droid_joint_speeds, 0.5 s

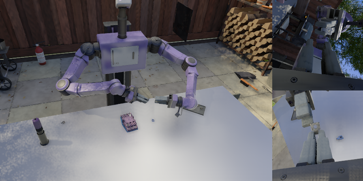R joints 52 42 119 118 -91 -50 -154, 471 43 154, 25 84 -48, 82 -44 -35, 7. L joints 67 49 96 78 138 100 -28, 481 118 152, -39 -92 -1, 27 -12 96, 20. Torso joints 663. Base. Camera 1320 -309 958, -74 25 -62, 29 96 4

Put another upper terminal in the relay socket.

[0.49, -0.19, -0.27, -0.53, 0.88, -0.92, 0.63, 1.00, 0.53, 0.37, -0.19, 0.55, -0.78, -0.18, 0.61, 0.79, 0.000, 0.000, 0.000, 0.000]
